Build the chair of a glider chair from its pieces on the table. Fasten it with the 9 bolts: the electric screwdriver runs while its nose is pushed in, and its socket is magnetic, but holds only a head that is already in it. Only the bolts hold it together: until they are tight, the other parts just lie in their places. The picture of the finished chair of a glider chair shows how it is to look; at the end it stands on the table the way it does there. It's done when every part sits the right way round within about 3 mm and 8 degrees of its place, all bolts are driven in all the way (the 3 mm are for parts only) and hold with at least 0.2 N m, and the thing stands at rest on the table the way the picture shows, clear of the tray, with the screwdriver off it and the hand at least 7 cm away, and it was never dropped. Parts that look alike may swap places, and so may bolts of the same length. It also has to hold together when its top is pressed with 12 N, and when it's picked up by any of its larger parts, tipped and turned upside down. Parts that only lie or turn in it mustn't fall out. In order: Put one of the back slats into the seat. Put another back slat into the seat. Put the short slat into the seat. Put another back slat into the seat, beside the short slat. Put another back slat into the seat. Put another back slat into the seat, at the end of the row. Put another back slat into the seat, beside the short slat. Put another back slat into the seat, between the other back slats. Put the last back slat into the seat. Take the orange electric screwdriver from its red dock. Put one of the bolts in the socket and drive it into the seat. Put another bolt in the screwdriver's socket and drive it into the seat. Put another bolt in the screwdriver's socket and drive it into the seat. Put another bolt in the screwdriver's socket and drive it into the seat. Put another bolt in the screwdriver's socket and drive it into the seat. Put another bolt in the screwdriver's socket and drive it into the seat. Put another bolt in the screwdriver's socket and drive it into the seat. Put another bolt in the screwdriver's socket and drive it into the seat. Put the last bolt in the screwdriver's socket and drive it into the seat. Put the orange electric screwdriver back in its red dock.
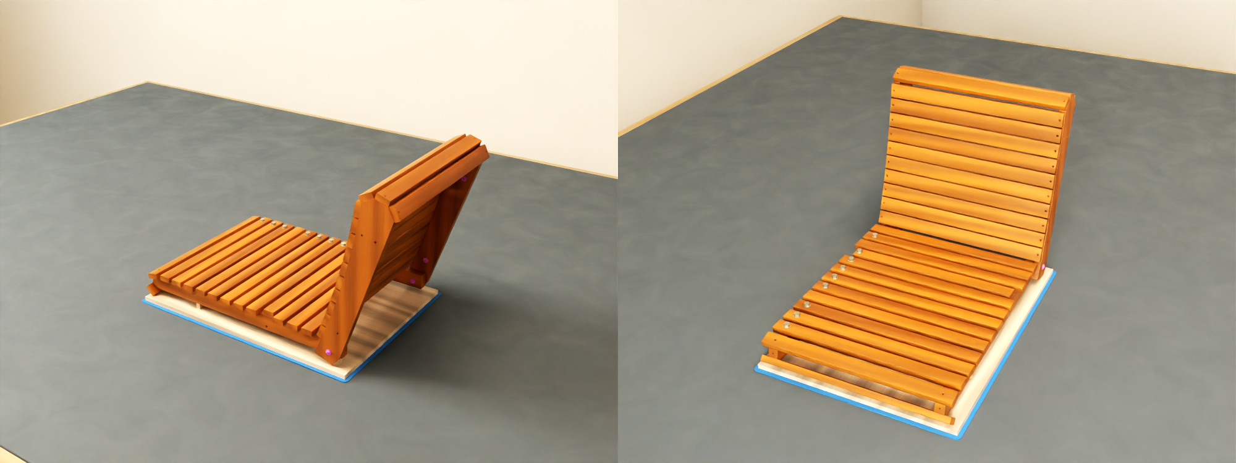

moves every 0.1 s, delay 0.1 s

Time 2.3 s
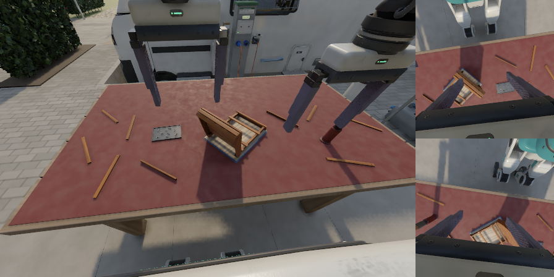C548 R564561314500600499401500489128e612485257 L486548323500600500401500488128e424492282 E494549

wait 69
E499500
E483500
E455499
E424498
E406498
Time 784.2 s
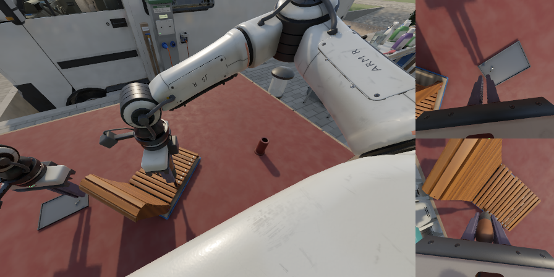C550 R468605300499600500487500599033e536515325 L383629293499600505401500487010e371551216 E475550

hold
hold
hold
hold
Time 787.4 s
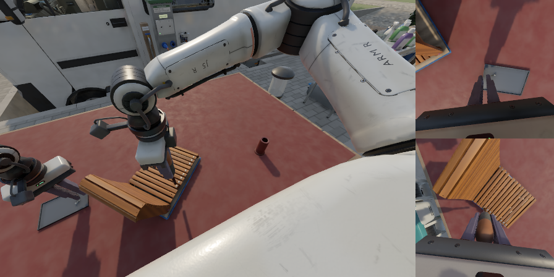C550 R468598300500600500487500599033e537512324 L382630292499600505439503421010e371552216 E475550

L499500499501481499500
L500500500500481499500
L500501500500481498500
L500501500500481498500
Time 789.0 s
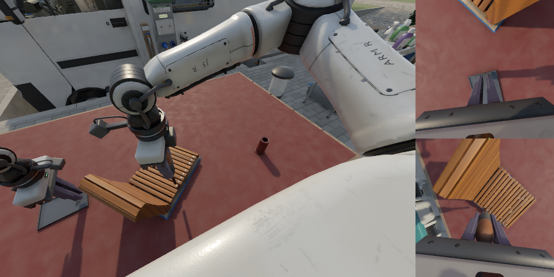C550 R468598300500600500487500599033e537512324 L381631292500600505545504411010e371554214 E475550

L500501500500481499500
L499501501500481499500
L499501501500481499500
L500501500500481499500
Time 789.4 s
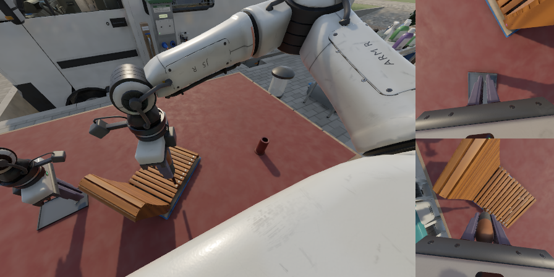C550 R468598300500600500487500599033e537512324 L381631292500600505569503428010e372555214 E475550

L500501499500481499500
L500500499500481499500
L499500500500481499500
L499501500500481499500
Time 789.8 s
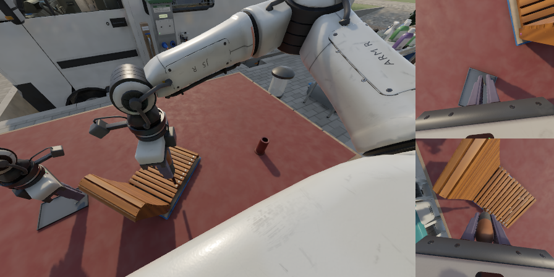C550 R468598300500600500487500599033e537512324 L381631292501600505589502454010e372556214 E475550

L500501500500481499500
L500500500500481499500
L500500500500481499500
L499500500499481499500e499498501
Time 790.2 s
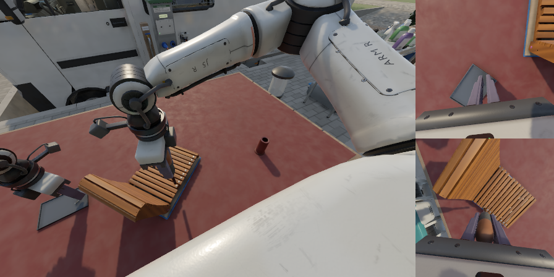C550 R468598300500600500487500599033e537512324 L381631292501600505598500478010e372556214 E475550

Re499497499 L499500499499481499500
L499500499500481499500
L499501499500481499500
L499501500500481499500
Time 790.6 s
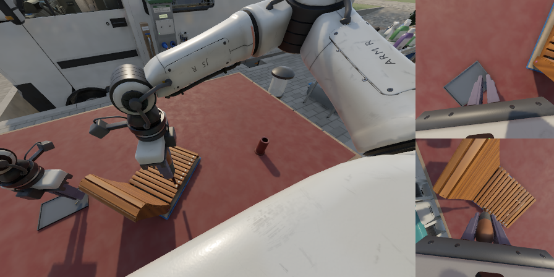C550 R468598300499600500487500599033e537511324 L380632292501600504600499507010e372556214 E475550

R500499500 L499501500500481499500
L500501499500481499500
L500501499500481499500
L499500500500482499500
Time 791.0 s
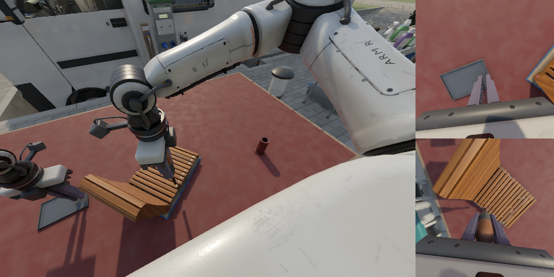C550 R468598300500600500487500599033e537511324 L380632291501600505593497536010e372557214 E475550

L499500500500481499500
L500501500500481499500
L500501500499481499500
L499501500499481499500
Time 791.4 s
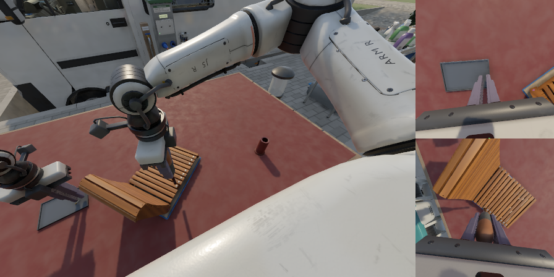C550 R468598300500600500487500599033e537511324 L380633292501600505577496564010e372558214 E475550

L499500500500481499500
L500500500500481499500
L500500500500481499500
L499501500500482499500
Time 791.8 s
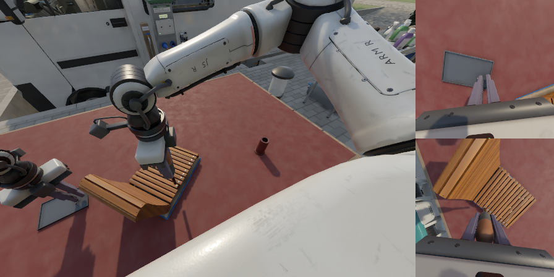C550 R468598300500600500487500599033e537511324 L379633292502600505558495581010e372558214 E475550

L499501499499482499500
L499500499499481499500
L500500500500481499500
L500501500500481499500
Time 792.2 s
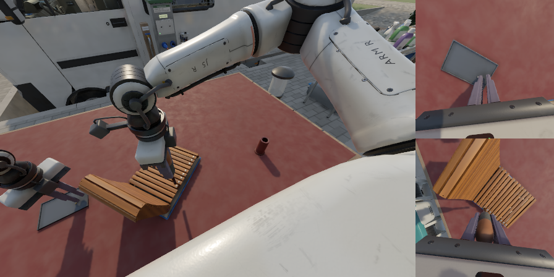C550 R468598300500600500487500599033e537511324 L379633291502600504533495594010e373559213 E475550

L500501499500481499500
L499501499499481499500
L499501500499481499500
L500501501500481499500
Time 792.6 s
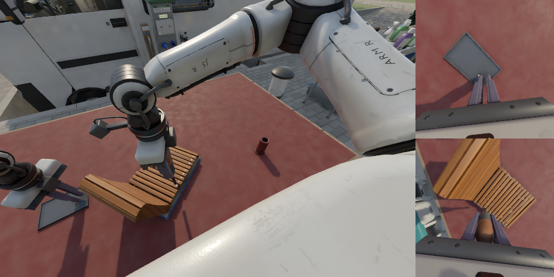C550 R468598300500600500487500599033e537511324 L379633291502600504504496600010e373560213 E475550

L500500500500481499500
L500500500500481499500
L500501500499481499500
L500501499499481499500
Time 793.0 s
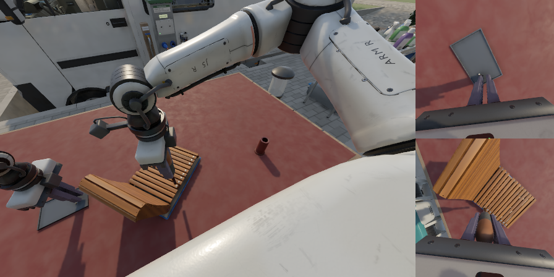C550 R468598300500600500487500599033e537511324 L379634291502600505475496597010e373560213 E475550

L499501499500481499500
L499500499500481500500
L499500500499481499500
L500501500499481499500
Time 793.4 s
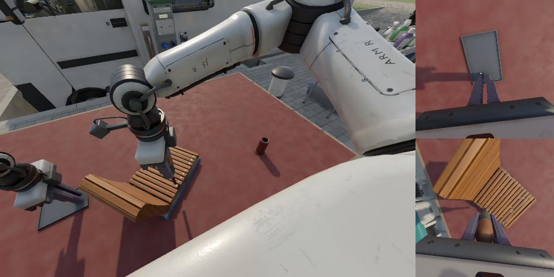C550 R468598300500600500487500599033e537511324 L378634291502600505445497584010e373561213 E475550

L499501500500481499500
L499500499500481499500
L499500499499481499500
L500501500499482499500
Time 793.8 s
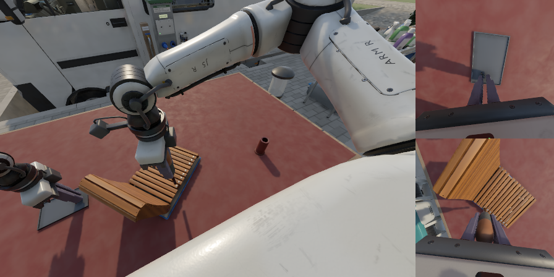C550 R468598300500600500487500599033e537511324 L378634291502600504423499564010e374562213 E475550

L500502500500483499500
L499502499500485499500
L499501499500491500500
L500501500500497500500
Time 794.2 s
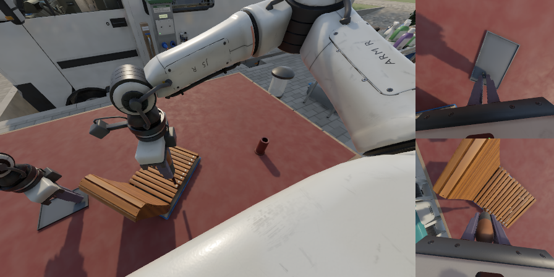C550 R468598300500600500487500599033e537511324 L378635290502600505412500547010e374563212 E475550

hold
hold
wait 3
L500503500500499500500
L500506500500498500500
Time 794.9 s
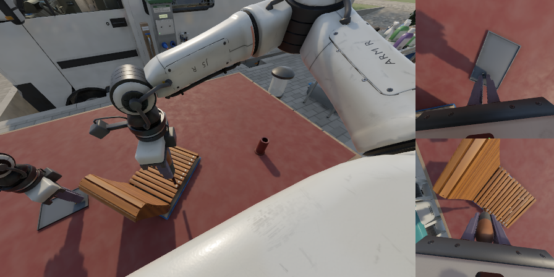C550 R468598300500600500487500599033e537511324 L378635291502600505411500546010e374563212 E475550

L500506500
L500503500
hold
L500501500500500500490
hold
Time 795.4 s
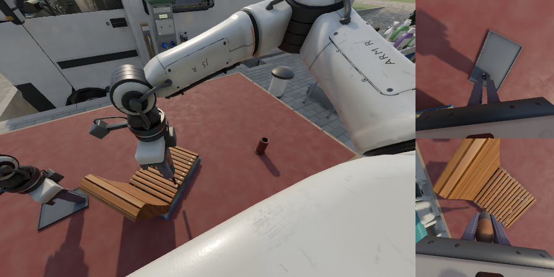C550 R468598300499600500487500599033e537511324 L378637291502600505411500545010e374564212 E475550

hold
hold
hold
hold
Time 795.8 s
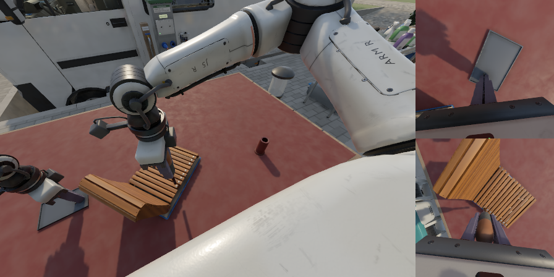C550 R468598300499600500487500599033e537511324 L378637291502600505411500545002e374564213 E475550

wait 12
R501497501500501500500 L500500500
R502494501500502500500 L500498500
R505487503500504500500 L501494500
R509479505500507500500 L501489501500501500500
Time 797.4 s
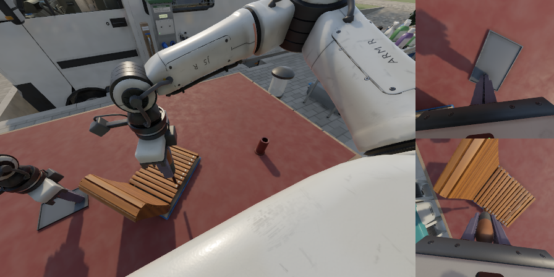C550 R469596301500600500489500599033e538511324 L378637290502600505411500545002e374564212 E475550

R511473508500509500500 L503486504501505499500
R512470510500510499500 L507484508502510497500
R513469510500510499500 L514482513504516496500
R513468509500510500500 L521481517506523495500
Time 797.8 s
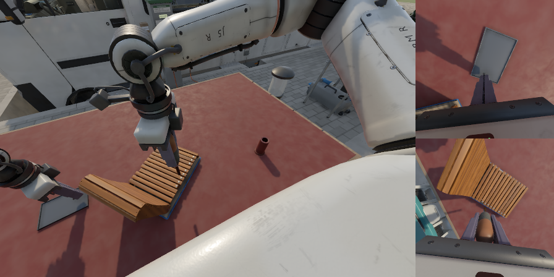C550 R474585304500600500503500600033e544506323 L380630293506600507416501554002e374562213 E475550

R514468509500511500500 L526480518508527494500
R514467510500511500500 L529478518509529493500
R514467510500510499500e517485492 L530478517510529494500
R514467509500510499500 L531480516512529495500e500497505
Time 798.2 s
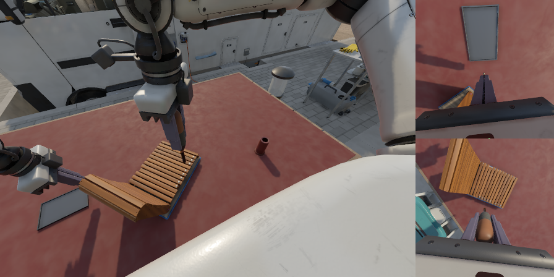C550 R480571309499600500519500598033e553500321 L392621301519597513445499583002e374561216 E475550

R514468509500511500500 L532480515513529495500
R514469510500511500500 L532479515514528495500
R515469510500511500500 L533479514515527496500
R515468510501511500500 L533479513516527497500
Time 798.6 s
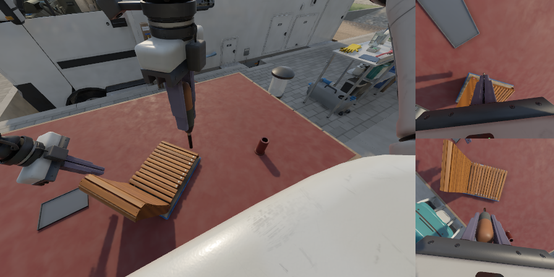C550 R486557313500600500534500594033e560495318 L405612308533592521484483597002e374561219 E475550

R515471509501510499500 L533478512517527498500
R515476509500509499500 L534478512518526498500
R513484508500507500500 L534479511519525498500
R509492507500505500500 L533479510520525499500
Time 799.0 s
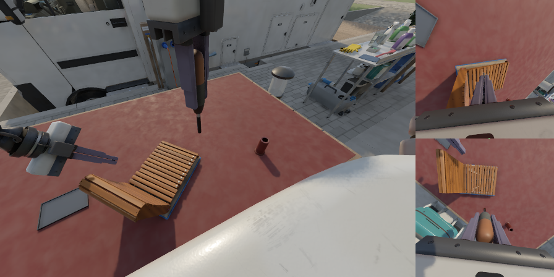C550 R493546317500600500548500588033e566491315 L420603313545584529521459588002e375562221 E475550

R505497504 L533480510520525500500
R502500501 L534481510521524500500
R500501500 L535481509522522500500
L535481508524521500500
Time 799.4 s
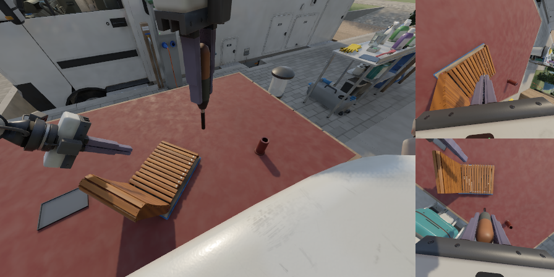C550 R495545318500600500550500586033e568491315 L435594317557574534549435558002e377564224 E475550

L534481507524521501500
L535481506525520502500
L535481506526519502500
L535480505526518502500
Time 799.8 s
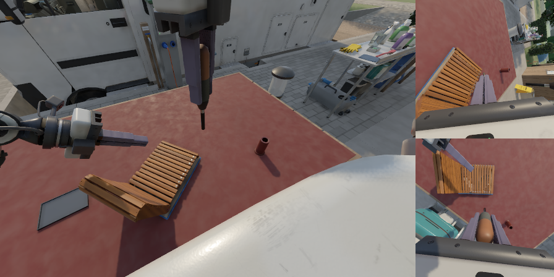C550 R495545318500600500550500586033e568491315 L452585321568560541563423508002e381570227 E475550

L536481505526517503500
L537483504527516503500
L537485503528515503500
L537486502529513503500
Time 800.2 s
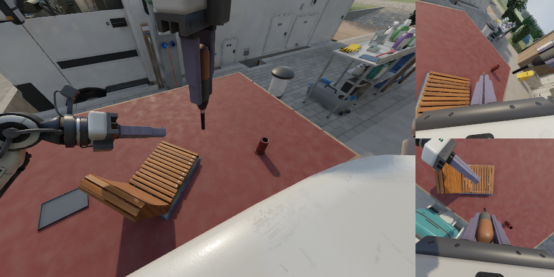C550 R495545318500600500550500587033e568491315 L466578323576548544564430467002e384574230 E475550

L537488501529512504500
L537490499529511504500
L537495495530510504500
L535500491530509505500
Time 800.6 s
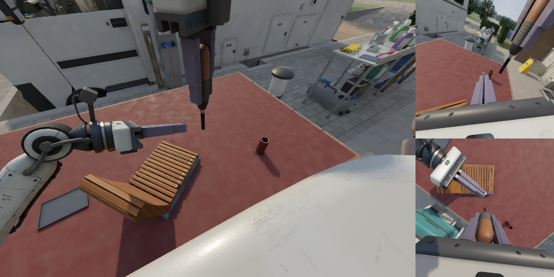C550 R495545318500600500550500587033e568491315 L482573323581533548558457431002e390581231 E475550

L529506490528508505500
L522511489525506504500
L514511490519504503500
L507508493512502502500
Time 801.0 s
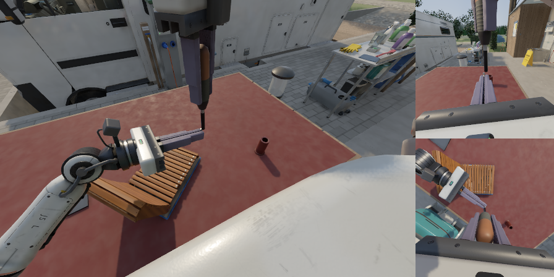C550 R495545318500600500550500587033e568491315 L495577318585518550551495414002e397591226 E475550

L503505496506501501500
hold
hold
hold
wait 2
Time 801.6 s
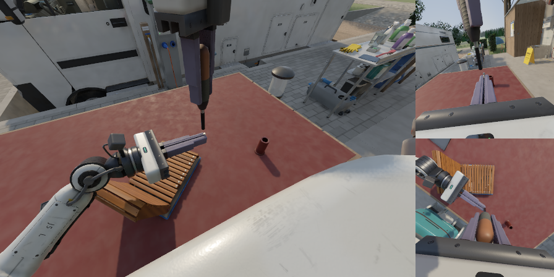C550 R495545318500600500550500587033e568491315 L495578317585516550551500414002e398592224 E475550

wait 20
R501501498
R502503496
R502505496
R501505497
